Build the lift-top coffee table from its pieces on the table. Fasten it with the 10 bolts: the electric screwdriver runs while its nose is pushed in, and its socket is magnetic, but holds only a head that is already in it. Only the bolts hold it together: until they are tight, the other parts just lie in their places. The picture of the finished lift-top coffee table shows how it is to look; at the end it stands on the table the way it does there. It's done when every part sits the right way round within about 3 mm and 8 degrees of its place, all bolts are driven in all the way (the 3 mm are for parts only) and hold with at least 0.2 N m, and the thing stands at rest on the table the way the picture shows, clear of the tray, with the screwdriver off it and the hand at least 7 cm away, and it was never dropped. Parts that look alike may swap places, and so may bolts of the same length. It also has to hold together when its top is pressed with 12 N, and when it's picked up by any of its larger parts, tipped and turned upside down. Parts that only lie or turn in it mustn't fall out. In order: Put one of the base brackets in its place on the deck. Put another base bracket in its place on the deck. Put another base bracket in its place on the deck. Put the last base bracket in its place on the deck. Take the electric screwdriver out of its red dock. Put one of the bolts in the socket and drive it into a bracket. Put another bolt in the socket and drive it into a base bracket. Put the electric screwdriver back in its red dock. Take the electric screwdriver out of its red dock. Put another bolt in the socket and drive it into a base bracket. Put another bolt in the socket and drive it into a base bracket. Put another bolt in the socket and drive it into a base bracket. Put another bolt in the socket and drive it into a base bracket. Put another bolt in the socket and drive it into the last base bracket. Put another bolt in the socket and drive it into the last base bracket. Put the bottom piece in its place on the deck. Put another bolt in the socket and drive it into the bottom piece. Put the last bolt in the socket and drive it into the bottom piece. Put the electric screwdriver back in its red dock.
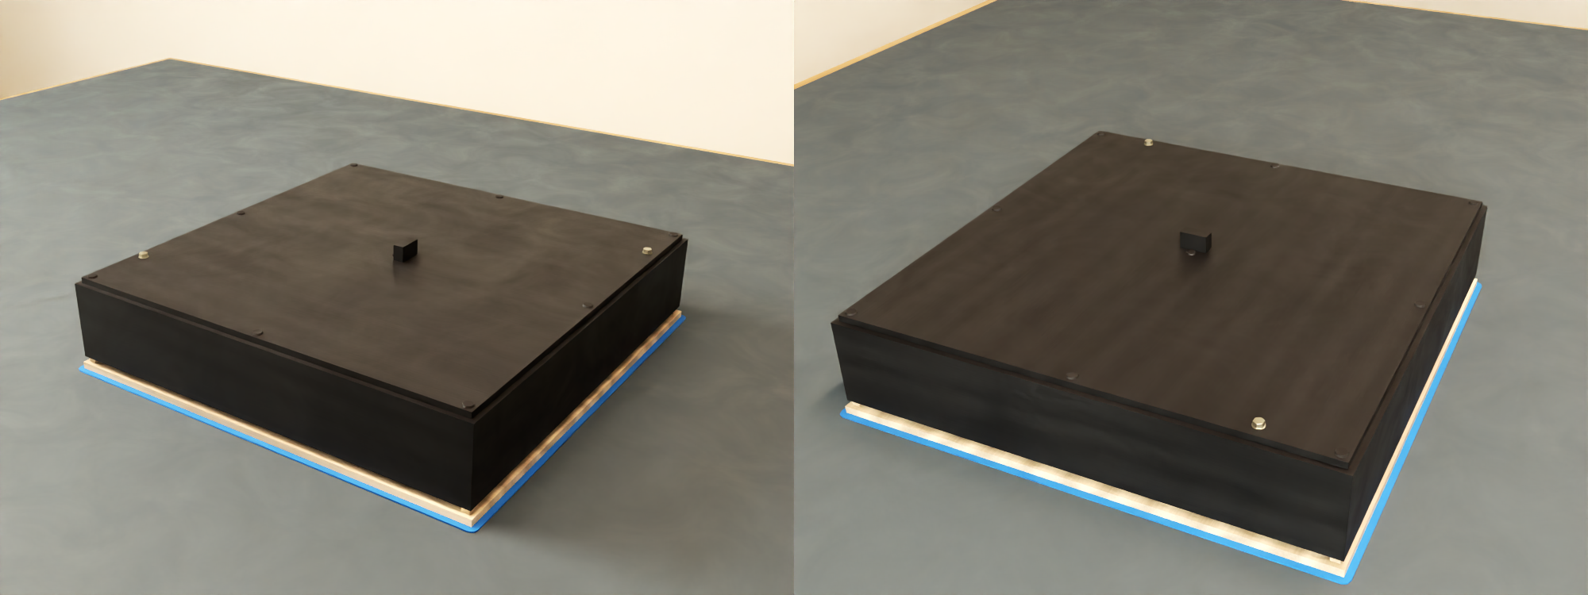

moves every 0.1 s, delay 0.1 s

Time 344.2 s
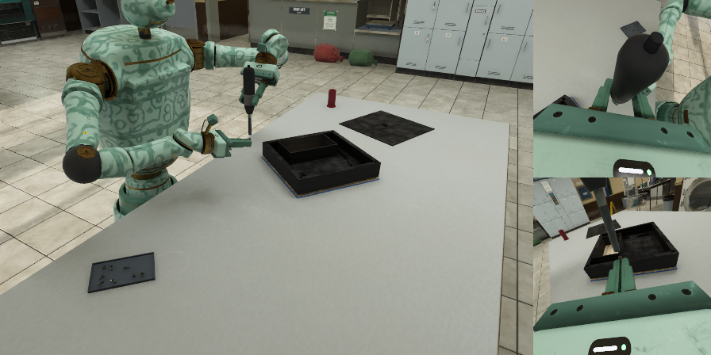C530 R487626524588520542543500410002e390605447 L486592522463566435413500549035e506581626

hold
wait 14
L500501501
L500503501
L499504501
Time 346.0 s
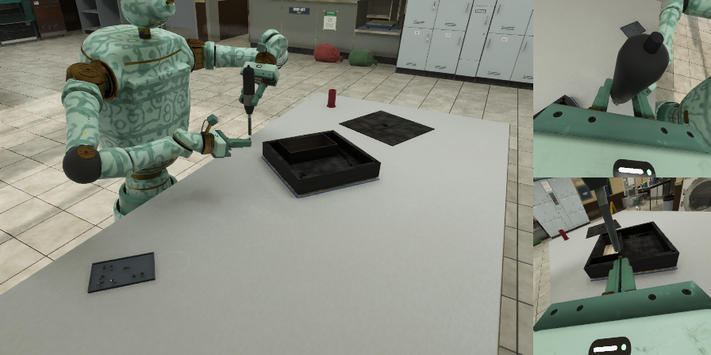C530 R487626524588520542543500410002e390605448 L486592521463566435413500549035e506581626

L499503501
R499498500 L499502500
L499501500
L500500501
